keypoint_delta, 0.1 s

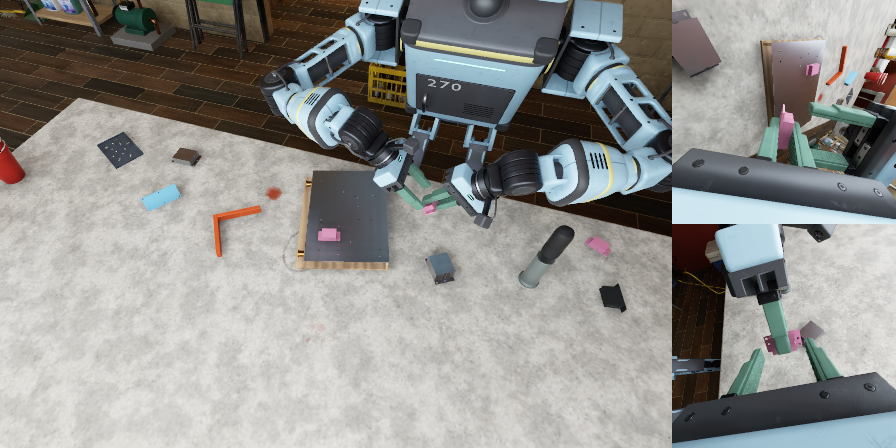R 172 668 571, 67 70 -25, -35 0 -94, 57. L 197 691 563, -67 70 25, -66 -71 24, 15. Base. Camera 857, -3 81 59, 100 3 0

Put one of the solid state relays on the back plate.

R500500500498501493504501508 L500500500510510496490489504 B500500500
